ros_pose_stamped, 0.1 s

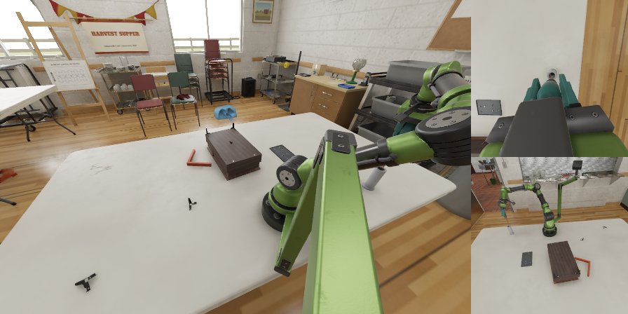R -335 -301 273, -21 -31 -93, -84 55 1, 39. Camera 16 421 561, 33 -73 -60, -91 -41 0
pose: {position: {x: -0.3349, y: -0.3011, z: 0.2733}, orientation: {x: 0.468, y: -0.862, z: 0.090, w: 0.170}}
gripper: {position: 0.0385}

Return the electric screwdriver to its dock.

pose: {position: {x: -0.3344, y: -0.3013, z: 0.2742}, orientation: {x: 0.468, y: -0.863, z: 0.090, w: 0.171}}
gripper: {position: 0.0285}
